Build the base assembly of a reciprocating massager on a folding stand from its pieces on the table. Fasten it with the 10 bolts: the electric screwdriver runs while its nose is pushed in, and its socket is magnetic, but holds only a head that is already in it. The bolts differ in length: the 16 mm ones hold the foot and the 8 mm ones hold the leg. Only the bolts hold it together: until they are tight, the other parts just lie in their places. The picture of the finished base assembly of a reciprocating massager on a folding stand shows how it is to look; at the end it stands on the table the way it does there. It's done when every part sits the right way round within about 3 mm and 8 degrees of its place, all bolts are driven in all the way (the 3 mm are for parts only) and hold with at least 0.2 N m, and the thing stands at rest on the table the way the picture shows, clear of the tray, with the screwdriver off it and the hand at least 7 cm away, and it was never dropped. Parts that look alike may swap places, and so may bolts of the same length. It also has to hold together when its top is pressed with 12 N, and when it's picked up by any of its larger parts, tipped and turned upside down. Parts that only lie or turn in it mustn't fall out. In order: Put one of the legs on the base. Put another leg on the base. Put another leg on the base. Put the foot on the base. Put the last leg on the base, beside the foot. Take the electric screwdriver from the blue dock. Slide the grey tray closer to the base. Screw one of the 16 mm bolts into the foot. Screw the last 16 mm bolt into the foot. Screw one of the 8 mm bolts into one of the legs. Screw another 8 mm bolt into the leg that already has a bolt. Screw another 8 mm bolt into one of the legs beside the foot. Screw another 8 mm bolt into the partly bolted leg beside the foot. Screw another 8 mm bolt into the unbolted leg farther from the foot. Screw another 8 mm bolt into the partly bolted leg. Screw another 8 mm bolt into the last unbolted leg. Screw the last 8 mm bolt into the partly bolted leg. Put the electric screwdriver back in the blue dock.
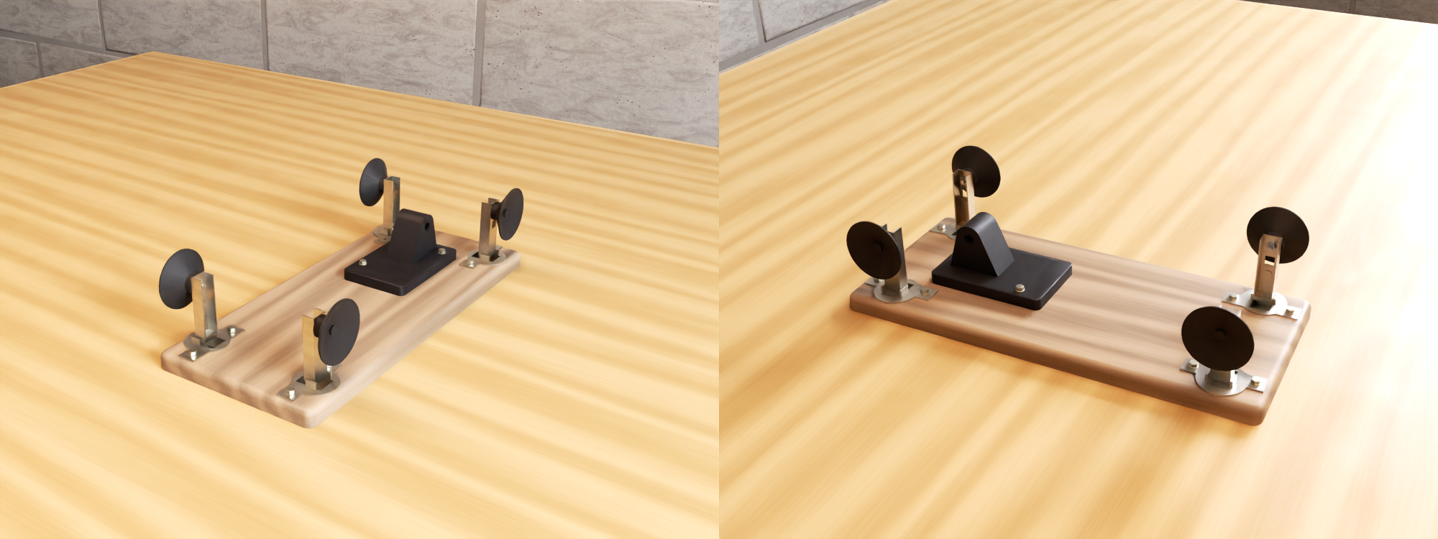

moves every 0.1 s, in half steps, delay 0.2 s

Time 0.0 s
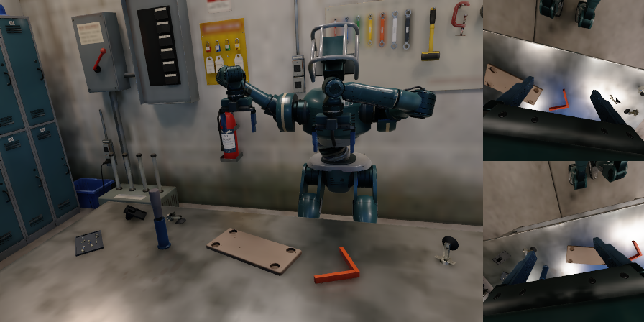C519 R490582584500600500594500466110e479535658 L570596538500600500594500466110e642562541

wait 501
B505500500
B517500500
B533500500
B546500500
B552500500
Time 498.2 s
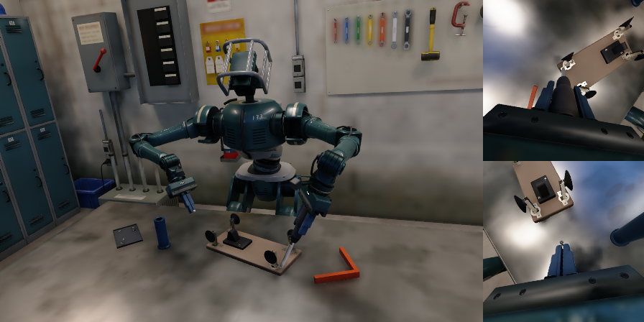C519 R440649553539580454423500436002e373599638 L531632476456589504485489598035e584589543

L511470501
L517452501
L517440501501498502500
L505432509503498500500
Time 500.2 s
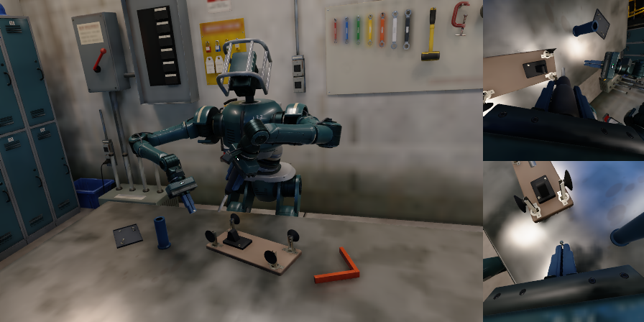C519 R439649553539580454423500436002e373598638 L479609517458584534456448573035e566580539

L423516557517490493500
L436522548513492494500
L455524537510494496500
L474514522
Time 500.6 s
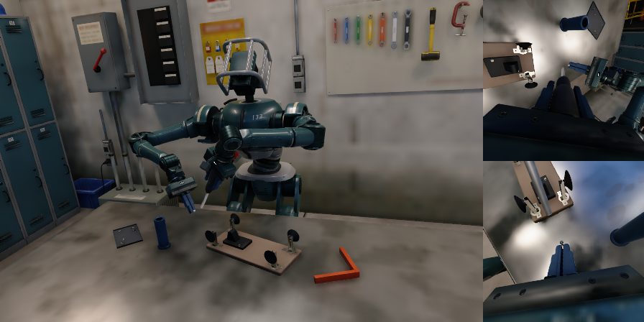C519 R439649553539580454423500436002e373598638 L462612530460581543447442561035e552580538

L489506512503498500500
L498502504
hold
hold
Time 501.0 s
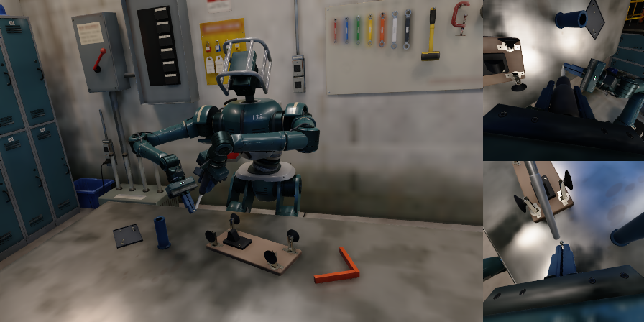C519 R440649553539580454423500436002e373598638 L457616534460580545445440558035e547582538

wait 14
L499500498
L496504495
L493508498
R500498500 L492508499
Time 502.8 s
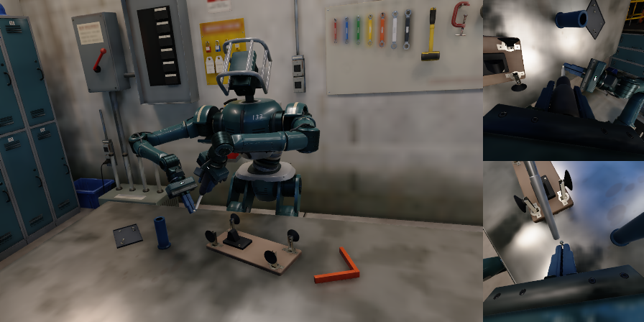C519 R439649553539580454423500436002e373598638 L457616534460580545445440558035e547582538

L493506501
hold
L500502503
hold
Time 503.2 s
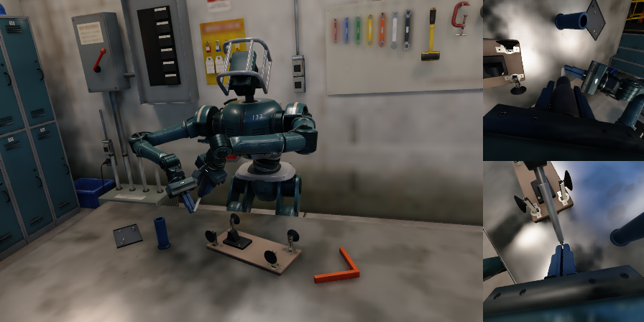C519 R439649553539580454423500436002e373598638 L455618534460580545445440558035e546583538

L498500501
L497500500
hold
L498500501498502501500
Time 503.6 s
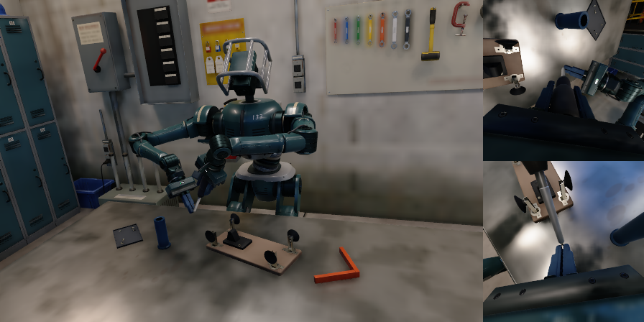C519 R439649553539580454423500436002e373598638 L455618534460580545445440558035e546583538

L500500503492516509500
L500500503483534520500
L500500503474552531500
L500500503465570539500
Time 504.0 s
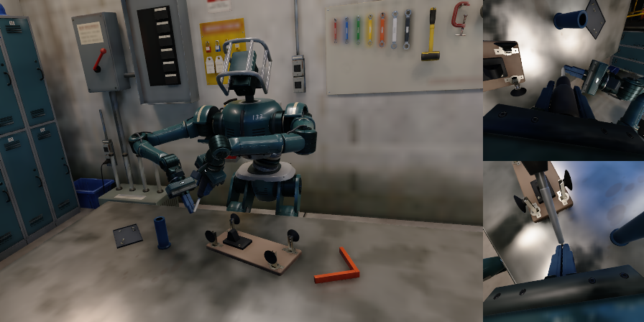C519 R439649553539580454423500436000e373598638 L455618534461580545450440562035e545584538

R500498500 L500498503462578544500
L500498503462580544500
L501498502466570540500
L501500502471556534500
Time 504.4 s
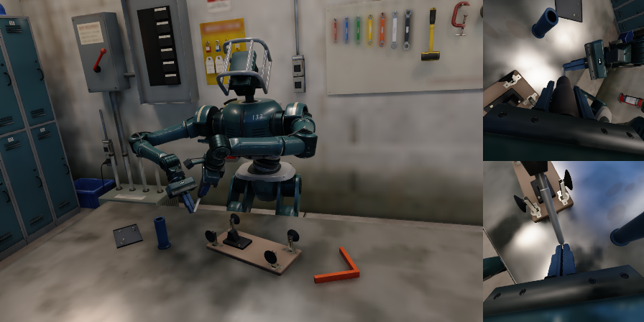C519 R439649553539580454423500436002e373598638 L454618535460580545503452588035e545587538

L501500502483534520500
L500500500494514508500
hold
hold
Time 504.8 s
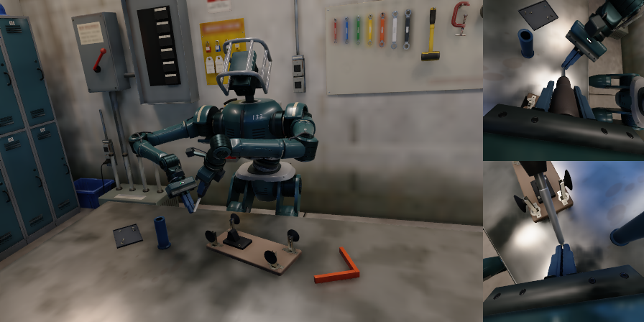C519 R439649553539580454423500436002e373598638 L454618535460580544549478584035e545589538

hold
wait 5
L498498501508484491500
L498498501522454473500
L498498501535432461500
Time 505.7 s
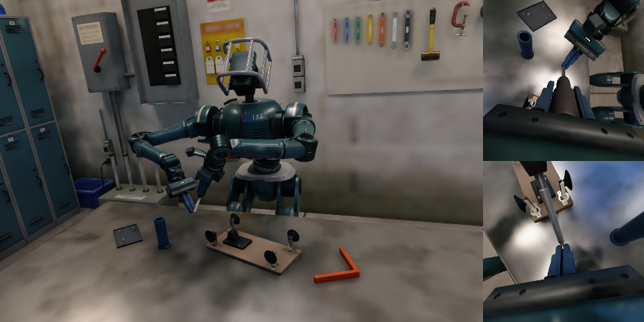C519 R439649553539580454423500436002e373598638 L454618535460580545550478584035e545590538

L500500500540422457500
L502500499538420456500
L502502499540420454500
L502502499534434462500
